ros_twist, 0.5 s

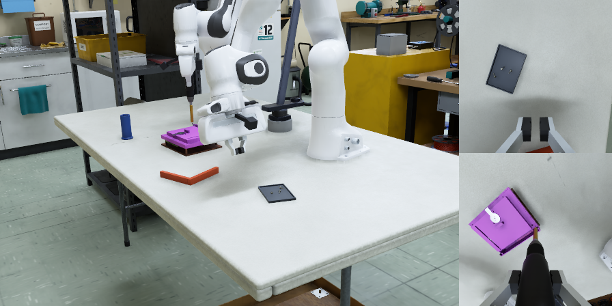R 344 -106 225, 0 1 -100, -53 -85 -1, 34. L 496 486 132, -3 29 -96, 100 3 -2, 10. Camera 1185 1633 555, -48 -82 -31, -86 51 -4

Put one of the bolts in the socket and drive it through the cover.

right_twist: {linear: {x: 0.000, y: 0.001, z: 0.000}, angular: {x: 0.00, y: 0.00, z: 0.00}}
right_gripper: {position: 0.024}
left_twist: {linear: {x: -0.068, y: 0.128, z: -0.015}, angular: {x: -0.34, y: 0.06, z: -0.84}}
left_gripper: {position: 0.010}
